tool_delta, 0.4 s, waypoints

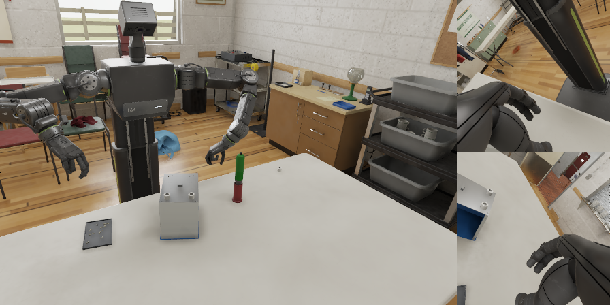R -435 474 782, 0 100 0, 92 0 -38, 36, tips 12 15 104, 20 64 106, 5 64 105, -8 34 55, -18 33 50. L -26 666 1243, 0 100 -1, 100 1 8, 38, tips 12 -14 104, 20 -64 105, 5 -64 105, -9 -34 55, -18 -33 50. Base. Camera 791, 2 44 90, 100 -5 0

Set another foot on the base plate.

R500500500500500500501t500500500i500500500m500500500r500500500l500500500 L539632576499501502501t500500500i500500500r500500500l500500500 B500500500
